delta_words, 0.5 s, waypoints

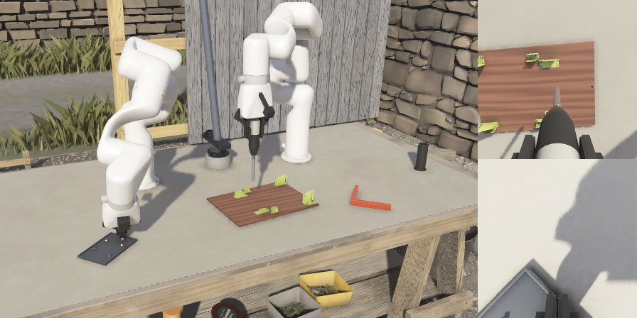R -335 732 1317, -16 87 46, 95 0 32, 2. L 51 485 1508, -1 100 0, -91 -1 -42, 34. Camera 765, 0 36 93, 100 -1 0

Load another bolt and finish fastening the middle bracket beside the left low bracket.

R left 1 up 9 near 1 tipaway 0 close 2 L up 1 close 14
